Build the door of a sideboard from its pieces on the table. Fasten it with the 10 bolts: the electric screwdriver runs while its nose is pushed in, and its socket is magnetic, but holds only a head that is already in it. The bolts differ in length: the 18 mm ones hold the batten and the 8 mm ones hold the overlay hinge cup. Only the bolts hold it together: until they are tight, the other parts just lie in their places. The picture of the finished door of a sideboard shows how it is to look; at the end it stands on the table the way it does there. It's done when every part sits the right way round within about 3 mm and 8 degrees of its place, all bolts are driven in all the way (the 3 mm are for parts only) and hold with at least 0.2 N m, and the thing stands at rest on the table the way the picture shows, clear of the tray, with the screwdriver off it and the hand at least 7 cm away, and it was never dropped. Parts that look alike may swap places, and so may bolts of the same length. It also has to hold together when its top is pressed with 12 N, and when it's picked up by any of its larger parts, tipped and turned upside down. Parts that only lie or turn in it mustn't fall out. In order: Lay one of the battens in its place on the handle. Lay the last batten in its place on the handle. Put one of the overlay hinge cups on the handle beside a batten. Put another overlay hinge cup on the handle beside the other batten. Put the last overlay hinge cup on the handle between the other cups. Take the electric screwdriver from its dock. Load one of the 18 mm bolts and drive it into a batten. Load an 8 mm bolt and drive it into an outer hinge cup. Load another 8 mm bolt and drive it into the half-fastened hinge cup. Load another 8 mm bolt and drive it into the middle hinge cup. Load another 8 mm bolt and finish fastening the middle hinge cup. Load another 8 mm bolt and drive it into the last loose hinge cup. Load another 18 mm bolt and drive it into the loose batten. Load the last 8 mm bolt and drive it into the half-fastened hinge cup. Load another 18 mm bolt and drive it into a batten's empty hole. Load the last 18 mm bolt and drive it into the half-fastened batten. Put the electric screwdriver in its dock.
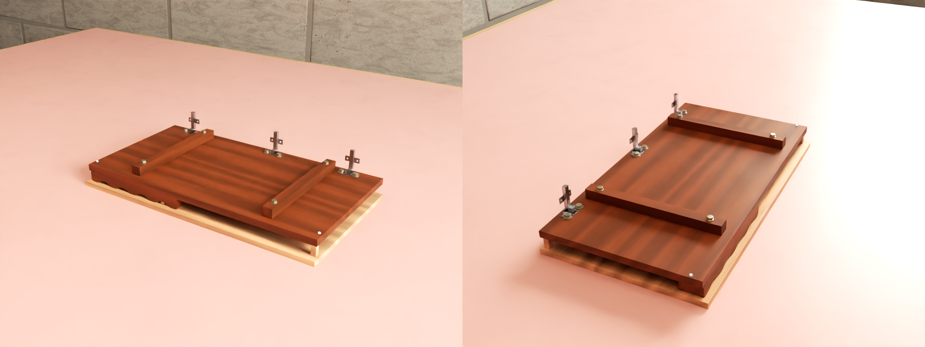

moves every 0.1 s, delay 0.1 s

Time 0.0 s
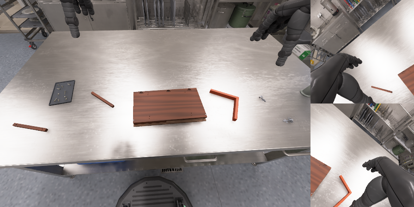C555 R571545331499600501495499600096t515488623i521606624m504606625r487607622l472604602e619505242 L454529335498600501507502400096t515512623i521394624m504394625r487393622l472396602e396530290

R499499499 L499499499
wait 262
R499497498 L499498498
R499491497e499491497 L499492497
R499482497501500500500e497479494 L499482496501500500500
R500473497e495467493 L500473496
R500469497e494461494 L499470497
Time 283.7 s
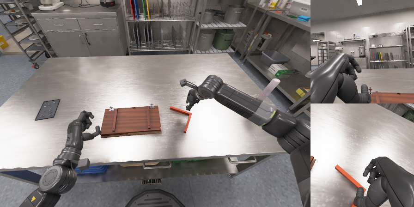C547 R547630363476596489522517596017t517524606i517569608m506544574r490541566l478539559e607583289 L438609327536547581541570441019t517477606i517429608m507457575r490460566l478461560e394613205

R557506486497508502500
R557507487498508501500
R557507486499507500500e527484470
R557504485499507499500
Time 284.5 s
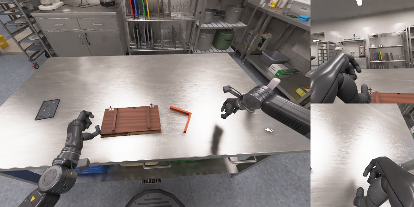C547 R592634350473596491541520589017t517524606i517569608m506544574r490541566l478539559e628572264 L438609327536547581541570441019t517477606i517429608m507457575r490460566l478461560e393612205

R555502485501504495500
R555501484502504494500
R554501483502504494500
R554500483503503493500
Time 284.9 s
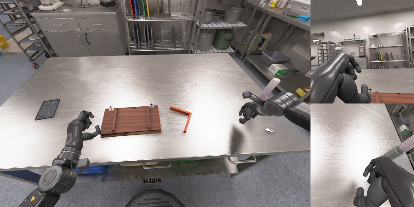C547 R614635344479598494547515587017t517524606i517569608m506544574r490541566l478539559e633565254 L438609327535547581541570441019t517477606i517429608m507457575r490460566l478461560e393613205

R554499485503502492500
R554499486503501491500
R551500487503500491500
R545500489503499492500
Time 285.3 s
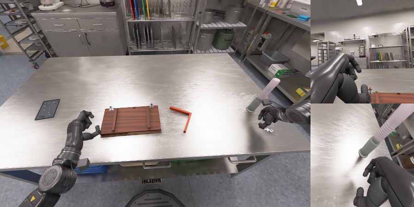C547 R635635338489599498551507586017t517524606i517569608m506544574r490541566l478539559e635557246 L438609327535547581541570441019t517477606i517429608m507457575r490460566l478461560e393613206

R539501490503499492500
R532506492502499493500
R521512495502499495500
R512516498
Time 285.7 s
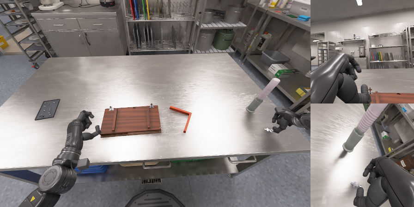C547 R650637334499600502549499587017t517524606i517569608m506544574r490541566l478539559e636553242 L438609327535547581541570441019t517477606i517429608m507457575r490460566l478461560e393613206

R505517500
R500513501
R499508501
hold
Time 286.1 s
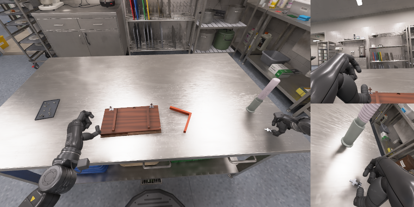C547 R653643333500600502549498587017t517524606i517569608m506544574r490541566l478539559e635555243 L438609327535547581541570441019t517477606i517429608m507457575r490460566l478461560e393612205

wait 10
R499500501
R499503501
R499505501
R499506501
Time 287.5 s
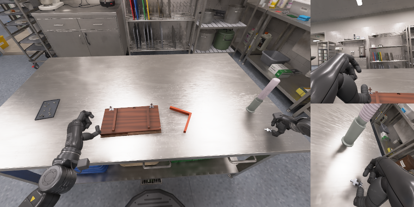C547 R653644333500600502549498587017t517524606i517569608m506544574r490541566l478539559e635556244 L438609327535547581541570441019t517477606i517429608m507457575r490460566l478461560e393613205

R499505501
R498505501
R499505501
R499506501
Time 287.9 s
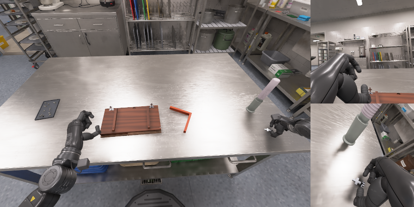C547 R652647334500600502549498587017t517524606i517569608m506544574r490541566l478539559e635558245 L438609327535547581541570441019t517477606i517429608m507457575r490460566l478461560e393612205

R499505501
R499504501
R499503501
R499503500
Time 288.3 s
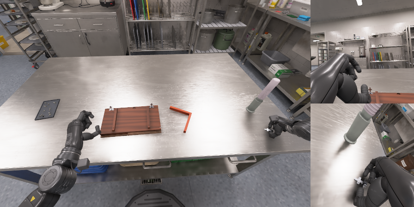C547 R652649334500600502549498587017t517524606i517569608m506544574r490541566l478539559e635559245 L438609327535547581541570441019t517477606i517429608m507457575r490460566l478461560e393612205

R499503500
R500503501
R499499501
Ri500501500
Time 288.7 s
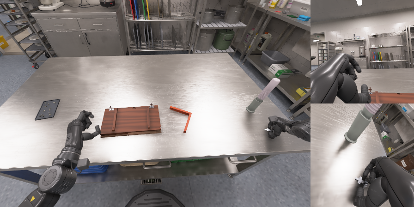C547 R653650334500600503549498587017t517524606i517569607m506544574r490541566l478539559e635560246 L438609327535547581541570441019t517477606i517429608m507457575r490460566l478461560e393613206

hold
hold
hold
hold
R499498500
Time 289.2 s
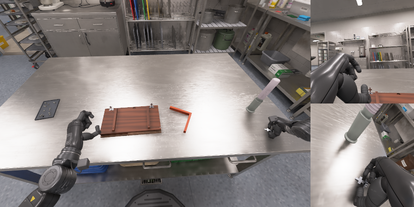C547 R652650334500600502549498587018t517524606i517570607m506544574r490541566l478539559e635560246 L438609327535547581541570441019t517477606i517429608m507457575r490460566l478461560e393613205

R499496500
R500496500t500505500i500495500
R500497501
hold
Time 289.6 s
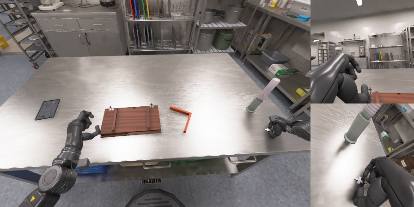C547 R652649334500600502549498587015t517526606i517568608m506544574r490541566l478539559e635559245 L438609327535547581541570441019t517477606i517429608m507457575r490460566l478461560e393613205

Ri501495500
Ri501495500
Rt501501500i501495500
Rt500503500i500495500
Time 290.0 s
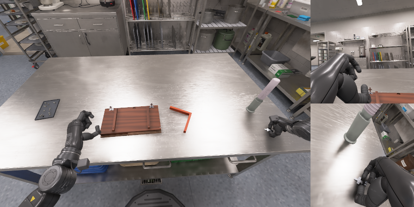C547 R652649334500600502549498587009t517529606i518562608m506544574r490541566l478539559e635559245 L438609327535547581541570441019t517477606i517429608m507457575r490460566l478461560e393613205

Rt500504500i500495500
Rt500504500i500495500
Rt500504500i500495500
Rt500499500i500499500
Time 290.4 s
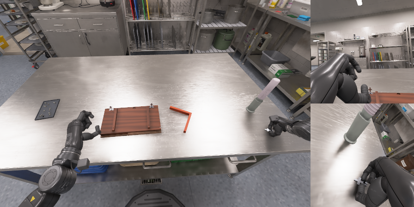C547 R652649334500600502549498587003t517533606i518557608m506544574r490541566l478539559e635559245 L438609327535547581541570441019t517477606i517429608m507457575r490460566l478461560e393613205

Rt501501499i501498498m500500499r500500499
Rt501503498i501496497m500500497r500500497l501500497
hold
Rm500500497r500500497
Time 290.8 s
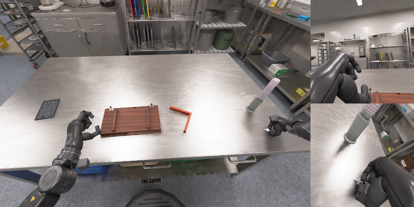C547 R653649334500600502549498587001t518534606i519556607m506544572r490541564l479539558e635559245 L438609327535547581541570441019t517477606i517429608m507457575r490460566l478461560e393613206

Rt500503499i500496499m500500497r500500497l501501498
R498500501m500500497l500500498
Rm500500497r500500497l500501498
Rm500500497l500501498
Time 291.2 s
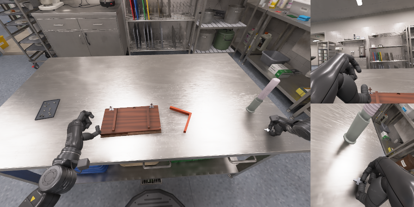C547 R653648334500600503549498587000t518534606i519555607m506544569r490541561l479539555e635559245 L438609327535547581541570441019t517477606i517429608m507457575r490460566l478461560e393613206

Rr500501498
Rl500501499
Rr500501499
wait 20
R499500501 Lt500497500i500503500
R498495500m500501499 L502500502499501501500t501495500i501505500
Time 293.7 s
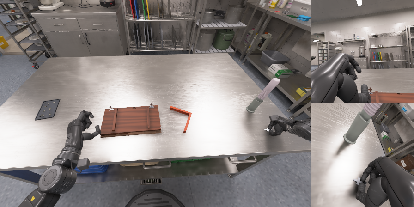C547 R653648334500600503549498587000t518535606i519555607m506544566r490542559l479541553e635559245 L438609327535547581541570441019t517477606i517430608m507457575r490460566l478461560e393613206

R498489500r500501499 L506500503499502501500
R499481501t500503498 L510499504498503502500i501505500
R498475502t500503499i500497499 L513499504497504503500t500498500i500505500
R489473502498498502500 L517498505496506505500
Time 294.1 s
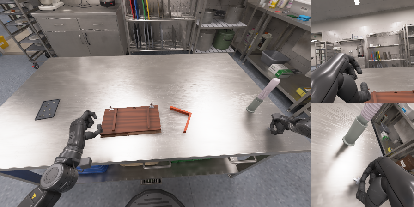C547 R652644334500600502549498587000t518536605i519553607m506545565r490543558l479541553e635557244 L441609328537549579538570439011t518472607i518435608m507457575r490460566l478461560e391612208

R476475501495495504500 L520498506495507505500t500498500
R461481504493492507500 L524496507494508506500t500497500i500501500
R450487506491490509500r500499500 L527496508493509507500t500497500
R444491506490489511500m500500501 L529496509493510507500t500500499i500503499m500500499r500500499l501500499
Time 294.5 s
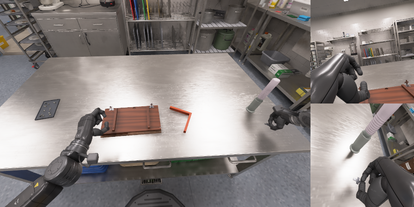C547 R642635334494600496543506590000t517536605i519553607m506545565r490543558l479541553e636553243 L450608330540557572526568431007t518469607i518438608m507457575r490460566l478461560e384609219

R443492505490489511500 L529497509493511507500t500499499m500500497r500500497l501500497e487487544
R444493505490489511500 L529496508493512507500t500499499i500503499
R443493506490489512500 L529496507493512507500t500498499i500502499m500500497r500500497
R442494505491489513500 L530495508494512506500t500499501i500498501m499500502r500500502l500500502
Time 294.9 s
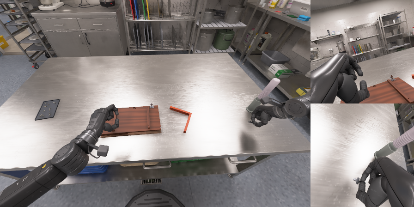C547 R619632336481596481527524593000t517536605i519553607m506545566r490542558l479541553e635558247 L462607333543567560509563423004t517468606i518441607m507457572r490460564l479461557e380604236

R444494504492490513500 L531495509494512505500r500500502l500500502
R443494503492490513500 L531495510494512505500
R443492503492490513500 L531495510493512505500m500500501r500500501l500500501
R442492502492490514500 L530495509493512505500
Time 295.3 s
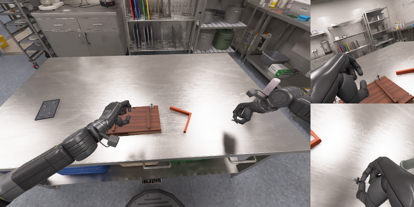C547 R597630337468589467508537593000t517536605i519552607m506545566r490542558l479541553e632566255 L475606336546575547492556418004t517467607i518439608m506457574r490460565l479461559e382602252

R444493501492491514500e487516524 L530495508494513505500
R444494502493491515500r500500501 L531496507494513504500
R445494503494492515500 L531496507494513504500
R443495504494492515500i500498499 L531497508494512503500e515485537
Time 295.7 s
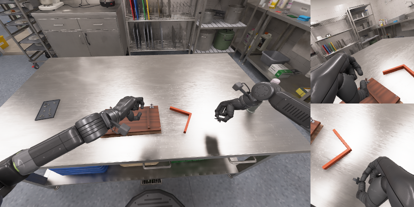C547 R575627338457578454488545588000t517537605i519552607m506545566r490542559l479541553e627573264 L488606338547582532474548416004t517467607i518439608m506457574r490460566l479461559e387598267

R443494504494492515500 L530496508494512503500
R442494504494492516500 L528496507494512502500
R442494503494493516500 L527495506495511502500
R444495503495494515500 L524497506496510502500
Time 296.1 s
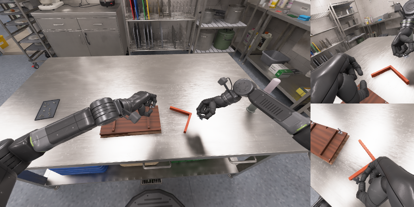C548 R547625338448564443468548582000t517537605i519552607m506545566r490542559l479541553e615582274 L496606339548586518459540418004t517467607i518439608m506457574r490460566l479461559e389592278

R446496504496495515500e473518522 L523499506496509502500
R450495503496495515500 L520503505497507501500
R455495502496496513500 L518507503497505500500
R461494501497497511500 L513510501499503500500
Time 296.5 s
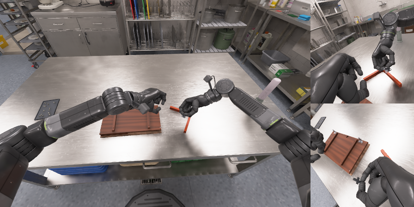C549 R527623339442548435453545576000t517537605i519552607m506545566r490542559l479541553e604589282 L505606341547588508449535421004t517467607i518439608m506457574r490460566l479461559e396588286

R467496501498498510500 L510511500499502500500
R474497501498498508500 L506510500
R478497501498498507500 L505508500
R485497500 L503506500
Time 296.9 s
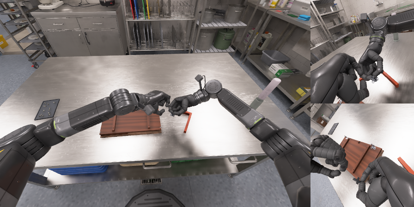C549 R515621340438539431445541573000t517537605i519552607m506545566r490542559l479541553e596594286 L509610341547588506447533422004t517467607i518439608m506457574r490460566l479461559e400590288

R490498500500500503500 L501503499
L500501498
hold
hold
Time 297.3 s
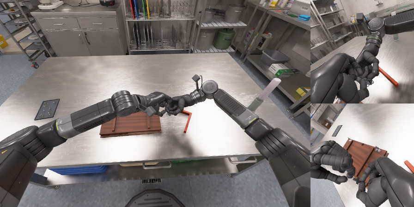C549 R511621340437536431443539572000t517537605i519552607m506545566r490542559l479541553e593596288 L510612341547588506448533422004t517467607i518439608m506457574r490460566l479461559e401591288

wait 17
L500500500
L500502500500498498500
L501505501500496497500
L501507501500494495500
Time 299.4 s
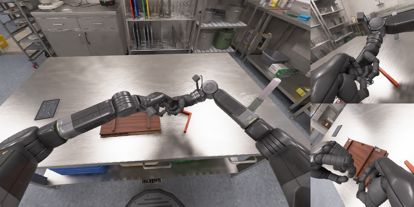C549 R511621340437536431443539572000t517537605i519552607m506545566r490542559l479541553e593596288 L510613342549587507450534420004t517467607i518439608m506457574r490460566l479461559e402593286

L502507501501495495500
L503508500
L504508500500498498500
L504506500
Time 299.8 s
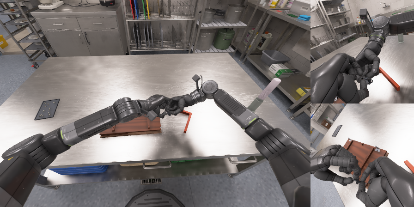C549 R511621340437536431443539572000t517537605i519552607m506545566r490542559l479541553e593596288 L511616342552585510455537419004t517467607i518439608m506457574r490460566l479461559e403597284

L502504500
L501501500
L500500499
hold
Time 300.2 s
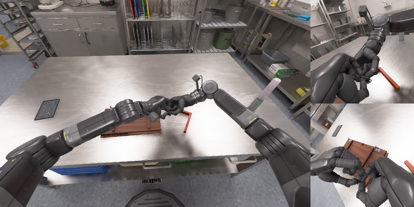C549 R511621340437536431443539572000t517537605i519552607m506545566r490542559l479541553e593596288 L512618343553584510457537418004t517467607i518439608m506457574r490460566l479461559e404599284

hold
Lt500499500i500501500e506511493
Lt500495500i500505500
hold
Li500505500
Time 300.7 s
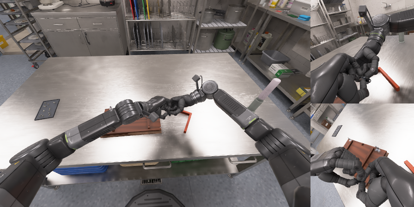C548 R511621340437536431443539572000t517537605i519552607m506545566r490542559l479541553e593596288 L512618343553584510456537418003t517466607i518440608m506457574r490460566l479461559e406602282

Li501505500
Lt500504500i501505500
Lt500502499i500501499
Lt500499498i500502498m500500499r500499499l500500499
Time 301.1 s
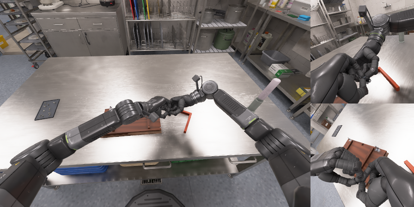C548 R511621340437536431443539572000t517537605i519552607m506545566r490542559l479541553e593596288 L512618343553584510456537418000t517463607i519446609m506457574r490460566l479461559e406602282

Lt501495497i501503497m500500497r500500497l500500497
Lt501493497i501506497l501500497
Lm500500497r500500497
Ri500497499 Lm500500497r500500497l501499498
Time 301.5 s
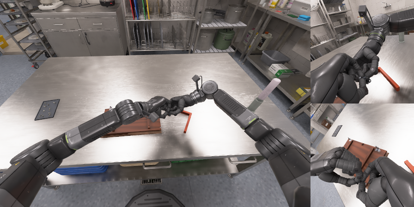C548 R511621340437536431443539572000t517537605i519552607m506545566r490542559l479541553e593596288 L512618343553584510456537418000t518463605i519447607m506457572r490460564l479461557e406602282

Lm500500497l500500498
Lm500500497r500500497l500500498
Lm500500497r500499497l500500498
R500500499t500502500i500500499m500500502r500500501l500500502 Lm500500497l500499498
Rt500500501i499503500m500501504r500500502 Lm500500497r500499497l500499498
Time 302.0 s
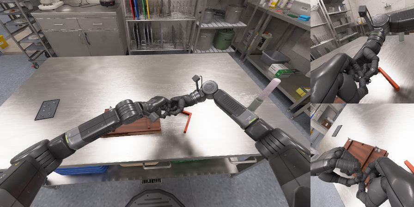C548 R511621340437536431443539572000t517537605i519552608m506545566r490542559l479541553e593596288 L512618343553584510456537418000t518462605i519447607m506457567r490460560l479461554e406602282

R501501499t500495501i499510500m500499507r500497504l501498505 Li501506497m500500497l500499498
Rt500499501i499505500r500497504l500498504 Lm500499498r500499498
R501500499t500493501i499509500m500499504r500498503 Ll500499499
Rt499488501i499510500m500500502r500500502l500500502 Lm500499499r500499499
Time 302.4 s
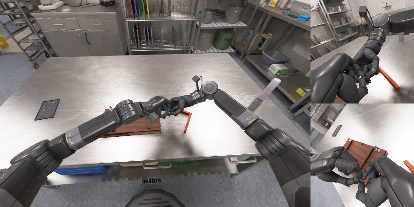C548 R512622340437536431443539572002t518535606i518559608m506544572r490539563l479539557e593596287 L512618343553584510456537418000t518462606i519448608m506456564r490459557l478459552e406602282

Rt499484500i499511500 Lr500498499
Rt498486499r500501501
Rt499497499r500501501
Rt500503500
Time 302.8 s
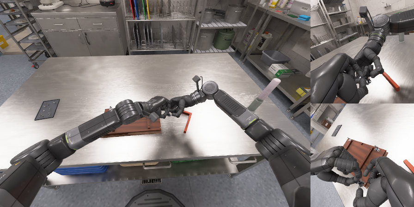C548 R512622340437536431443539572022t517520607i517570608m506544574r490539565l479539559e593596287 L512618343553584510456537418000t518463606i519448608m506455563r490457556l478459551e406602282

hold
hold
hold
hold
Li501506496
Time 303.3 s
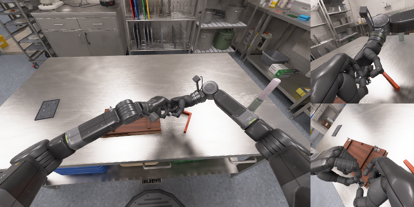C548 R512622340437536431443539572019t517523607i517571608m506544574r490540566l479539559e593596287 L512618343553584510456537418000t518463606i519448608m506455563r490457556l478459551e406602282

hold
hold
hold
R500499499
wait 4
Lt500495498
hold
hold
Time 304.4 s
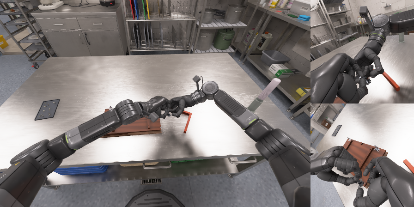C548 R512622340437536431443539572019t517523607i517571608m506544574r490540566l479539559e593596287 L512618343553584510456537418000t518463606i519448608m506455563r490457556l478459551e406602282

hold
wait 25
R502497503
R506494508 Lt500496499
R513490514 Li501505497
